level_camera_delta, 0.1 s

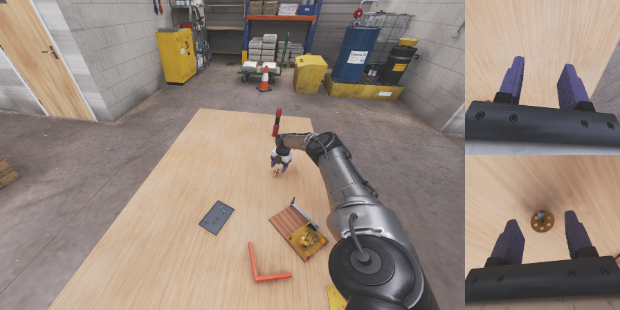R 255 690 724, 0 100 0, 75 0 -66, 55. L -366 457 -195, 0 100 0, -91 0 41, 45. Base. Head -66 40. Camera 745, 0 64 77, 100 0 0

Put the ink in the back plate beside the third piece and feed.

R498517500500499500495 L500500500 B500500500
